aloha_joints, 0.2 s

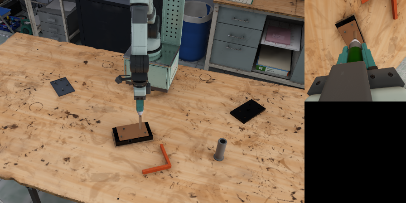R joints -8 29 7 115 -5 37 -91, 415 77 222, 0 1 -100, 94 35 0, 33. Camera 1398 423 1161, -72 -21 -66, -30 95 3
[-0.146, 0.498, 0.128, 2.011, -0.093, 0.642, -1.595, 0.35]

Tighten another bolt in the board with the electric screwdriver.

[-0.068, 0.535, 0.124, 1.963, -0.102, 0.650, -1.672, 0.00]
